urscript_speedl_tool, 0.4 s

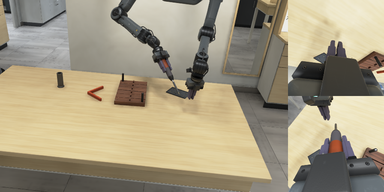R 183 671 1580, 43 61 -66, -84 1 -54, 34. L 325 777 1441, -8 98 15, -97 -5 -22, 8. Base. Camera 893, 3 48 88, 100 -6 0

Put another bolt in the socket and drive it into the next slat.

speedl(in_tool([-0.008, 0.027, -0.025, 0.00, -0.09, 0.01]), a=5) # right
rq_move(255) # right
speedl(in_tool([-0.019, 0.001, 0.004, 0.02, 0.00, 0.28]), a=5) # left
rq_move(231) # left
set_base([0.000, 0.000, 0.000])
